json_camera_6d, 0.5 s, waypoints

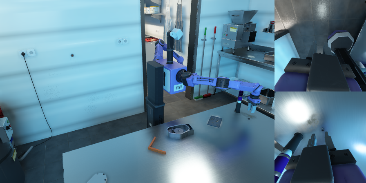R 976 160 1594, 5 90 44, 16 42 -89, 32. L 538 -198 2358, 6 90 43, 17 42 -89, 25. Base. Camera 964, -5 -90 -43
{"right": {"position": [0.976, 0.160, 1.594], "rotation": [0.986, -0.115, 0.119, 0.157, 0.423, -0.892], "gripper": 0.032}, "left": {"position": [0.538, -0.198, 2.358], "rotation": [0.984, -0.123, 0.128, 0.168, 0.416, -0.894], "gripper": 0.025}, "base": [0.000, 0.000, 0.000]}

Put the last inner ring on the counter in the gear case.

{"right": {"position": [0.971, 0.164, 1.585], "rotation": [0.989, -0.108, 0.103, 0.140, 0.431, -0.891], "gripper": 0.032}, "left": {"position": [0.546, -0.197, 2.353], "rotation": [0.987, -0.117, 0.111, 0.150, 0.422, -0.894], "gripper": 0.025}, "base": [0.000, 0.000, -0.001]}
